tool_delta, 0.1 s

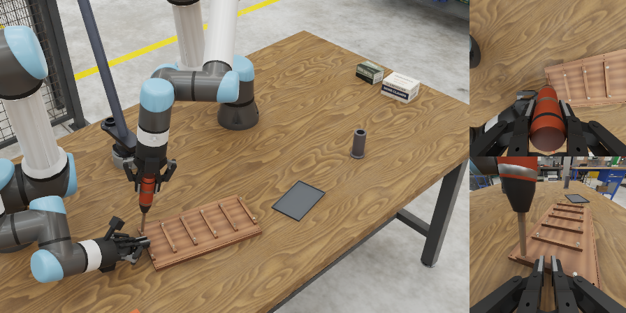R -279 1099 1003, 65 43 63, 70 0 -71, 10. L -248 947 1065, -20 98 -4, 96 20 18, 38. Camera 1140, -2 63 78, 100 2 0

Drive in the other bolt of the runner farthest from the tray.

R497499503501499501501 L500497501500500500462
